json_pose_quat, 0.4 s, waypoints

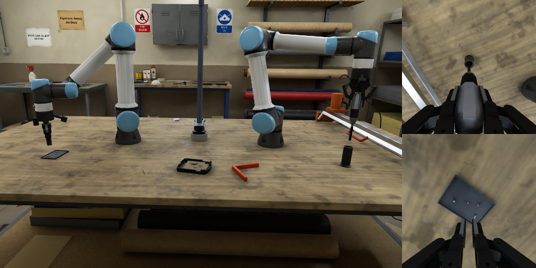R 325 -736 845, 1 1 -100, 86 50 1, 11. L 363 712 1062, 0 0 -100, -38 -93 0, 32. Camera 1589 66 1260, -96 -3 -28, -4 100 1
{"right": {"position": [0.325, -0.736, 0.845], "rotation": [0.003, 0.498, 0.867, 0.007], "gripper": 0.011}, "left": {"position": [0.363, 0.712, 1.062], "rotation": [0.000, -0.982, 0.191, 0.000], "gripper": 0.032}}

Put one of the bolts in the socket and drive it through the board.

{"right": {"position": [0.321, -0.735, 0.844], "rotation": [-0.004, 0.562, 0.827, 0.002]}, "left": {"position": [0.362, 0.685, 1.062], "rotation": [0.000, -0.973, 0.230, 0.000], "gripper": 0.022}}
